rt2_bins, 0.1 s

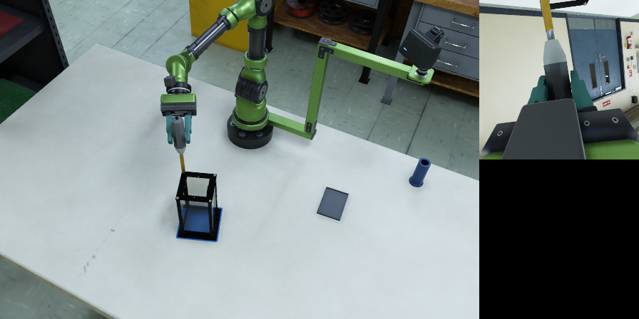R 410 -20 346, 78 45 -42, -50 87 0, 37. Camera 1149 536 1326, -58 -29 -76, -46 89 1

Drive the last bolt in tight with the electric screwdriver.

0 128 128 128 128 128 128 183
